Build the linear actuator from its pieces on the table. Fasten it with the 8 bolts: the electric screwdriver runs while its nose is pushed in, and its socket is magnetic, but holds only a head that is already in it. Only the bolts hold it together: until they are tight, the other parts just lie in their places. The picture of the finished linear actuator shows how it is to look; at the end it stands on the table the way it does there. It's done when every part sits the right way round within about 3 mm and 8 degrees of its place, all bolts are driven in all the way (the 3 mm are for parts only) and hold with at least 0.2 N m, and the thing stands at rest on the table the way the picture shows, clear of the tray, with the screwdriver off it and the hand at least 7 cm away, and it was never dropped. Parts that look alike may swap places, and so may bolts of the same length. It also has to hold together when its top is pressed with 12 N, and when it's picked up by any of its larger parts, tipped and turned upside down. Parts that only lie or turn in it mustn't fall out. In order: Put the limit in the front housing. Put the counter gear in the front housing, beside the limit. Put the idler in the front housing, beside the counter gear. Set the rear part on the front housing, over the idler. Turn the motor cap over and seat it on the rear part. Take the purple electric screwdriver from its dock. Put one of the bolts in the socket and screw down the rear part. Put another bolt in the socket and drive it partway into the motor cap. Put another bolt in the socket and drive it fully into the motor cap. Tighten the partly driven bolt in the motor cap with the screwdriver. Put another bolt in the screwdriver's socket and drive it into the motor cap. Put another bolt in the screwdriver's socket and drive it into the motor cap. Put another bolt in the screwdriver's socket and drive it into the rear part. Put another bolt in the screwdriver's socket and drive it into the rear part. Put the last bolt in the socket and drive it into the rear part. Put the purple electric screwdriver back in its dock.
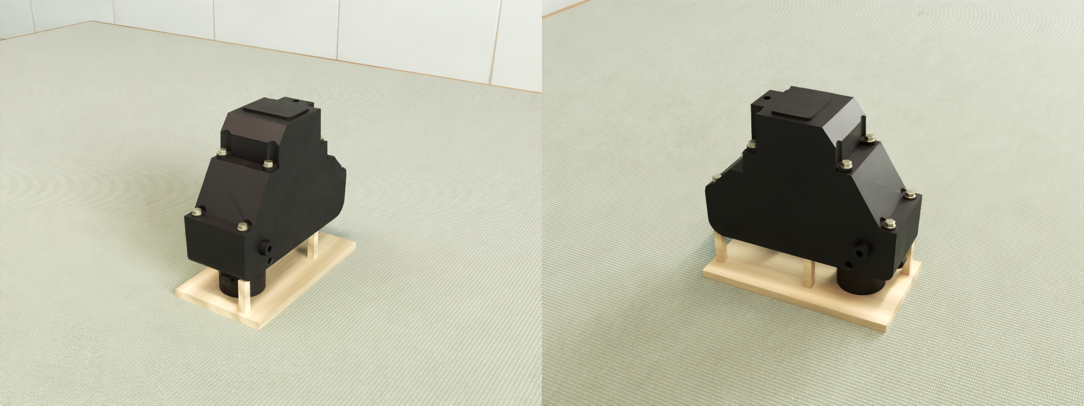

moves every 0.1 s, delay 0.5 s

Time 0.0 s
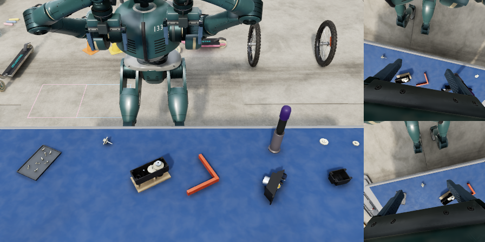C546 R435669511504600501600496498110e370649523 L501672514503600500600497500110e565648534

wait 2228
B503501500
B513504500
B528508500
B542512499
B550515499
B552516499
B547515500
B537511500
B522506500
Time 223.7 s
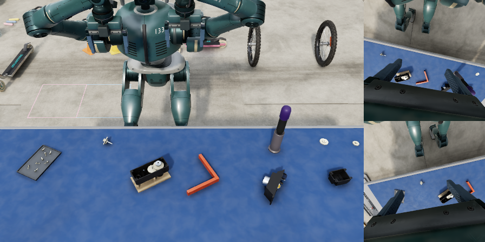C546 R437669503504600500600496498110e372649518 L503671506503600500600497500110e567648528

B508502500
hold
hold
hold
hold
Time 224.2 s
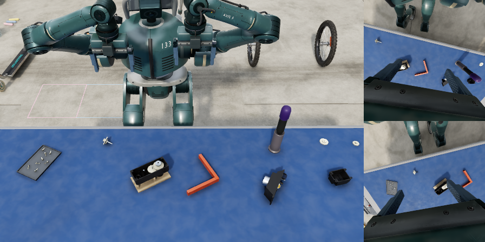C546 R444669479503600501600497498110e379649492 L510672482503600501600497500110e574648503

hold
hold
hold
hold
hold
hold
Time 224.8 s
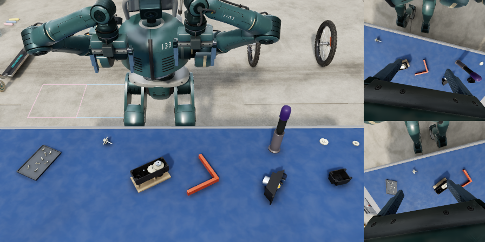C546 R444669478504600501600496498110e379649490 L510672480503600500600497500110e575648501

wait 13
R500501500
R499502500500501500500e498497503
R498506499499505501460e495495507
R496513499499510501460e492496508
R494519498499513501460
R492524498499515502460
R492526499498517502460
R493526499498517502500
R493525498498517502500
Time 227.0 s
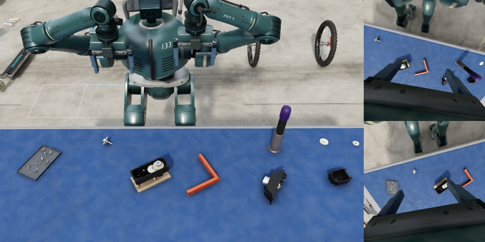C546 R444670477503600500600497495107e379648492 L510672480503600500600497500110e575648501

R493525498498517503500e494503503
R493525498499517503500
R494525498499517502500
R494525498498517502500
R494526499498517502500
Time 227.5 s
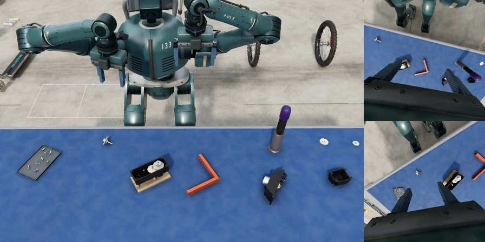C546 R441683476499600497594500467062e373651493 L510672480503600500600497500110e575648501

R494526499498517502500e497503500
R493526499498517502500
R493524499498517502500
R493524498498517502500
R493525498498516502500
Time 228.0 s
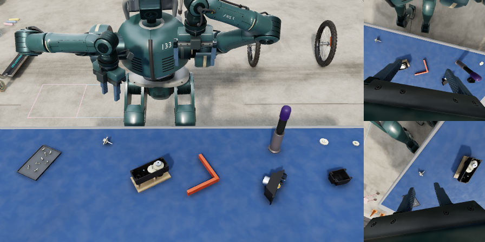C546 R438697475493600495578503438049e370653494 L510672480503600500600497500110e575648501

R493526498498517502500
R493526499499517502500
R493525500499517502500e501504497
R493525500498517503500
R493525500498517503500
